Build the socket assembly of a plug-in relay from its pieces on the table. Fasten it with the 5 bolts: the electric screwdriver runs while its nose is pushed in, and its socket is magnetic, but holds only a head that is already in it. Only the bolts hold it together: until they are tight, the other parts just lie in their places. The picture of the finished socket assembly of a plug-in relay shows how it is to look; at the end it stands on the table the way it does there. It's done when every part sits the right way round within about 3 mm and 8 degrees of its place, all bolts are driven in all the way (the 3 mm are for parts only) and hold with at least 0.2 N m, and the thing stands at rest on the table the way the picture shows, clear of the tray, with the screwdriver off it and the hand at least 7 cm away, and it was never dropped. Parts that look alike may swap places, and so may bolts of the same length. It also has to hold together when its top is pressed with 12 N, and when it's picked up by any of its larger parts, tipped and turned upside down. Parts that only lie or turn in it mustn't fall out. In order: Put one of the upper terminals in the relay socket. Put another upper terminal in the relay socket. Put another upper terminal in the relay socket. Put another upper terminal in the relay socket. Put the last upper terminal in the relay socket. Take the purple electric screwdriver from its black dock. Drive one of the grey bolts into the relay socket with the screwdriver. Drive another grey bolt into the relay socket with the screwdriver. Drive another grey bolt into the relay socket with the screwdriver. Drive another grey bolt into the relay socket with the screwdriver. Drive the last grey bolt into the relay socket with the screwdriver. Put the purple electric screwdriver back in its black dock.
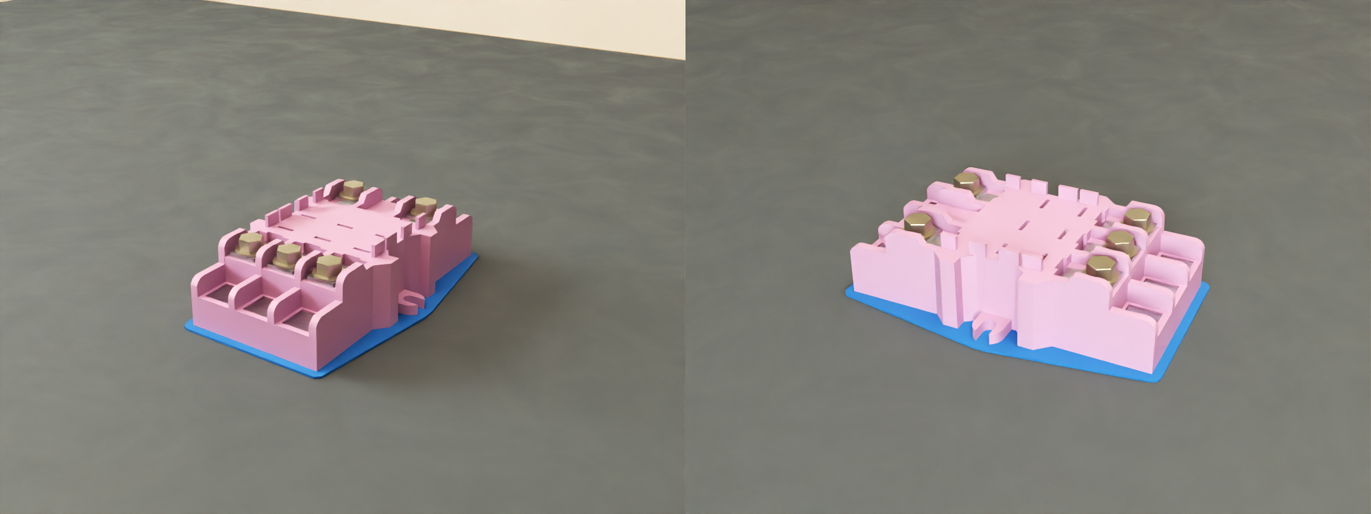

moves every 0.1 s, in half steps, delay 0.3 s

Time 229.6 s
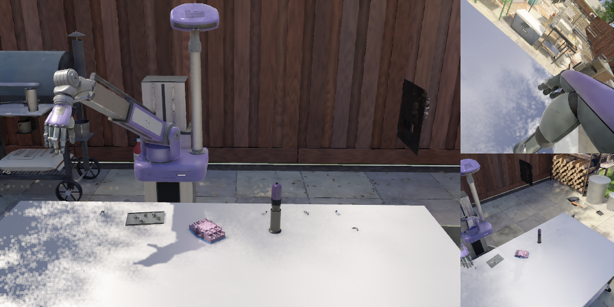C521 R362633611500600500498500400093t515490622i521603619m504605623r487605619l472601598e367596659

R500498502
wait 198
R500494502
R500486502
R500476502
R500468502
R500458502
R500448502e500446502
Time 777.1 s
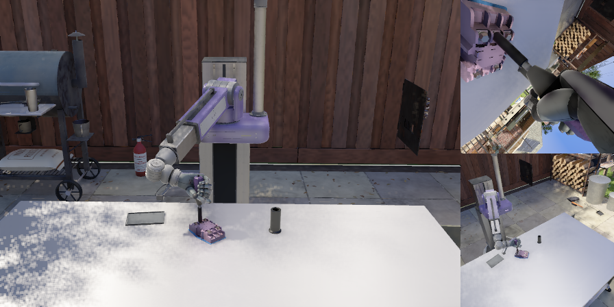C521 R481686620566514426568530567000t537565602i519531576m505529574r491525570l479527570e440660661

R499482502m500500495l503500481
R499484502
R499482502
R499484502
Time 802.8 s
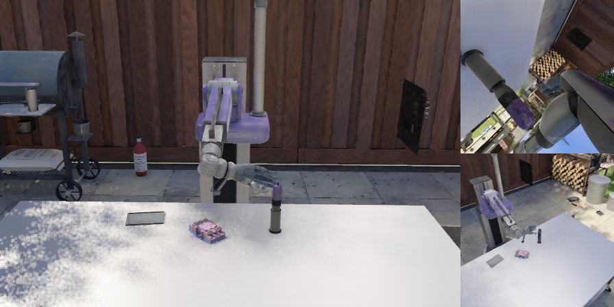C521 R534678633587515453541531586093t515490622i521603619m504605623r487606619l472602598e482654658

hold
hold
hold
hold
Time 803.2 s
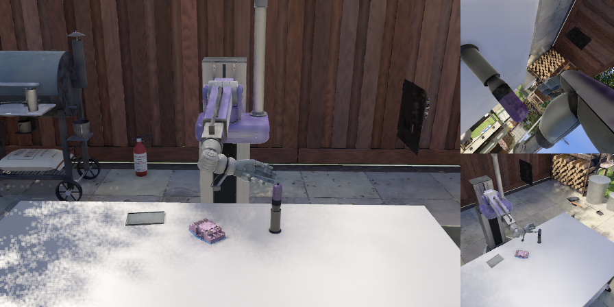C521 R534675633587515453541531586093t515490622i521603619m504605623r487606619l472602598e482650658

hold
hold
hold
hold
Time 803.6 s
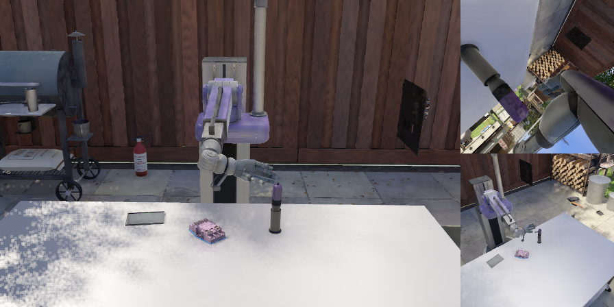C521 R534675633587515453541531586093t515490622i521603619m504605623r487606619l472602598e482650658

hold
hold
hold
hold
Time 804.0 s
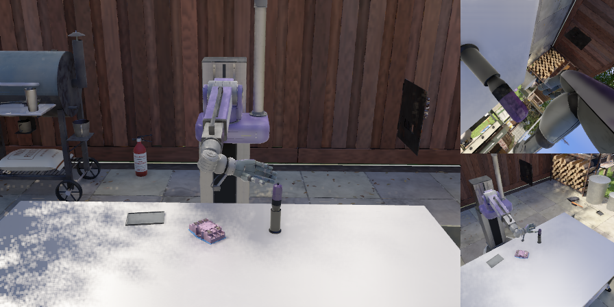C521 R534675633587515453541531586093t515490622i521603619m504605623r487606619l472602598e482650658

done
